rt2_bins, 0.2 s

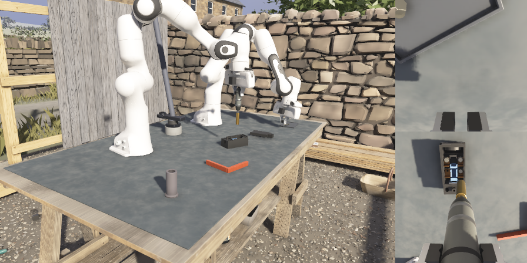R 423 -14 284, 1 1 -100, 89 -46 0, 31. L 509 504 51, -13 -17 -98, 88 -47 -4, 10. Camera 1057 -1378 490, -52 81 -27, 84 54 2

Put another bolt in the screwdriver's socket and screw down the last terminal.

0 128 128 128 128 128 128 255 124 150 128 135 114 76 223
